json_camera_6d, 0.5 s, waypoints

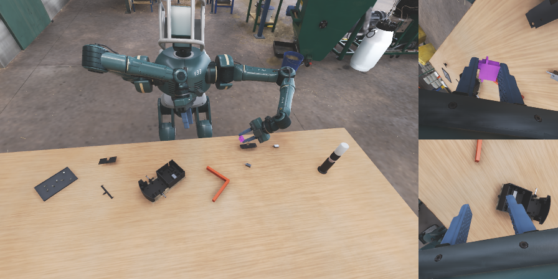R -93 -72 901, 16 92 36, -20 39 -90, 52. L 171 -10 1005, -75 36 56, 50 86 10, 29. Base. Camera 863, 6 -65 -75
{"right": {"position": [-0.093, -0.072, 0.901], "rotation": [0.968, -0.070, -0.243, -0.197, 0.390, -0.899], "gripper": 0.052}, "left": {"position": [0.171, -0.010, 1.005], "rotation": [0.445, -0.354, 0.823, 0.495, 0.863, 0.103], "gripper": 0.029}, "base": [0.000, 0.000, 0.000]}

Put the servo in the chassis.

{"right": {"position": [-0.092, -0.074, 0.908], "rotation": [0.960, -0.076, -0.269, -0.222, 0.379, -0.899], "gripper": 0.052}, "left": {"position": [-0.010, -0.013, 0.952], "rotation": [0.281, -0.358, 0.891, 0.265, 0.921, 0.286], "gripper": 0.024}, "base": [0.000, 0.000, 0.000]}
